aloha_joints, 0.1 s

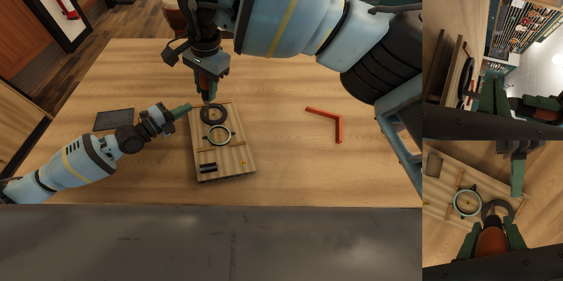R joints 126 7 -85 77 -87 95 -69, 539 20 180, 2 1 -100, 65 76 2, 37. L joints 65 46 -59 109 64 2 -102, 559 86 94, 62 -78 0, 0 0 100, 2. Torso joints 349. Base. Camera 198 2 474, 52 1 -86, 1 -100 0
[1.133, 0.811, -1.029, 1.897, 1.122, 0.034, -1.786, 0.02, 2.201, 0.116, -1.491, 1.339, -1.522, 1.663, -1.209, 0.33, 0.349, 0.000, 0.000, 0.000]

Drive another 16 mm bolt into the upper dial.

[1.143, 0.808, -1.037, 1.889, 1.123, 0.035, -1.783, 0.00, 2.166, 0.136, -1.492, 1.337, -1.523, 1.630, -1.228, 0.25, 0.349, 0.000, 0.000, 0.001]
